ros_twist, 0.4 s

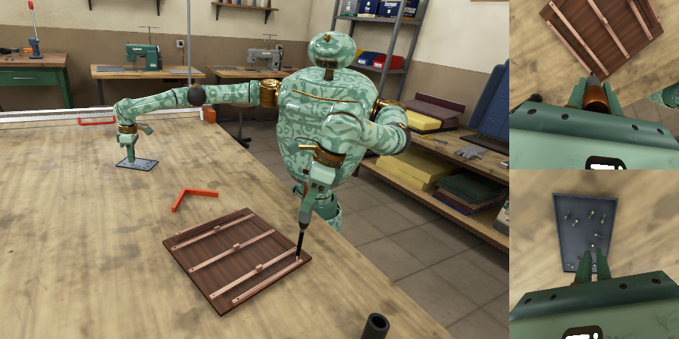R 512 -663 32, 0 0 -100, 82 57 0, 10. L 693 133 209, 5 -20 -98, -97 -25 0, 30. Base. Camera 1309 275 598, -81 -38 -45, -46 89 8

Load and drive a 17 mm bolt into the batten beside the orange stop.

right_twist: {linear: {x: 0.001, y: 0.000, z: -0.001}, angular: {x: 0.00, y: 0.00, z: 0.00}}
right_gripper: {position: 0.010}
left_twist: {linear: {x: -0.005, y: 0.011, z: -0.007}, angular: {x: 0.00, y: 0.00, z: 0.00}}
left_gripper: {position: 0.000}
cmd_vel: {linear: {x: 0.000, y: 0.000}, angular: {z: 0.000}}
